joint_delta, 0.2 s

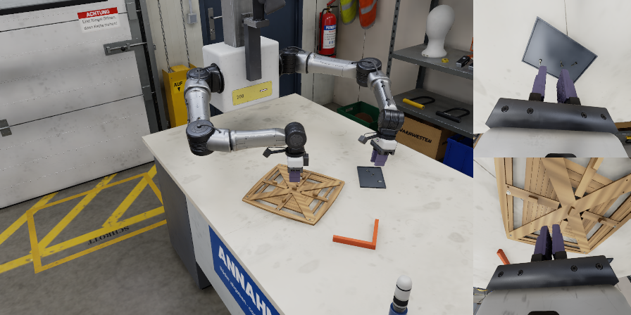R joints 76 29 -80 89 -102 93 4, 569 -124 100, 0 0 -100, -82 57 1, 6. L joints 89 34 -104 70 105 -71 -79, 641 222 83, -2 -20 -98, -93 36 -5, 22. Torso joints 240. Base. Camera 1524 -852 896, -77 40 -51, 49 87 -6

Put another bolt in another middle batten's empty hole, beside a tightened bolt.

R492553503503500489465494 L539438419485393484561500 T498
